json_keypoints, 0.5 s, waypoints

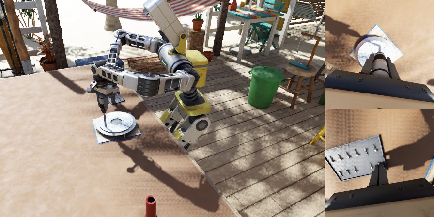R 399 -146 15, 0 0 -100, -33 95 0, 2. L 471 146 177, 0 0 -100, 62 -78 0, 33. Base. Camera 498 1232 873, -25 -79 -55, -96 28 4
{"right": {"points": [398.9, -146.1, 135.0, 402.2, -156.6, 15.1, 395.2, -136.2, 15.0]}, "left": {"points": [470.6, 145.9, 297.4, 487.4, 125.0, 177.5, 454.4, 166.7, 177.4]}, "base": [0.0, 0.0, 0.000]}

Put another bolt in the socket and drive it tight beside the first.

{"right": {"points": [398.8, -146.3, 134.0, 402.0, -156.1, 14.0, 395.4, -137.0, 14.0]}, "left": {"points": [470.5, 145.8, 298.4, 484.2, 128.7, 178.5, 457.4, 162.6, 178.4]}, "base": [-0.1, 0.0, 0.000]}
